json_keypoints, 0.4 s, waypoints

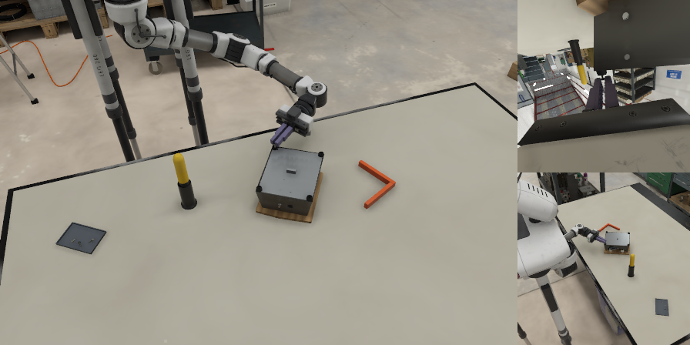R 627 324 115, 55 -81 -18, 82 57 -6, 6. Base. Camera 1526 21 954, -67 18 -72, 30 95 -4
{"arm": {"points": [560.4, 421.9, 136.4, 616.2, 316.9, 115.7, 637.6, 331.8, 114.1]}, "base": [0.0, 0.0, 0.000]}

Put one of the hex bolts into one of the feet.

{"arm": {"points": [560.6, 422.0, 134.7, 618.7, 318.7, 113.5, 635.3, 330.2, 112.1]}, "base": [0.0, 0.2, 0.000]}
